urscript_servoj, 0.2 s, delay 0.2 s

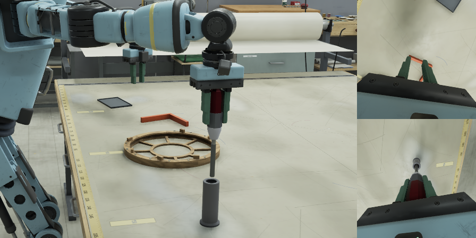R joints 115 73 -92 46 -91 94 -122, 432 -726 263, 0 0 -100, -100 -8 0, 32. L joints 90 46 -81 114 76 -91 7, 429 195 152, 0 0 -100, 87 49 0, 30. Torso joints 463. Base. Camera 29 -1913 620, 25 93 -28, 97 -25 2
servoj([2.0018, 1.2667, -1.6013, 0.8006, -1.5948, 1.6354, -2.1217]) # right
rq_move(181) # right
servoj([1.5678, 0.7948, -1.4066, 1.9932, 1.3256, -1.5909, 0.1192]) # left
rq_move(186) # left
set_torso([0.463])
set_base([0.000, 0.000, 0.0000])

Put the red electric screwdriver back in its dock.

servoj([1.8697, 1.2840, -1.6063, 0.8412, -1.5337, 1.5121, -2.0971]) # right
rq_move(255) # right
servoj([1.5673, 0.7958, -1.4066, 1.9939, 1.3255, -1.5904, 0.1189]) # left
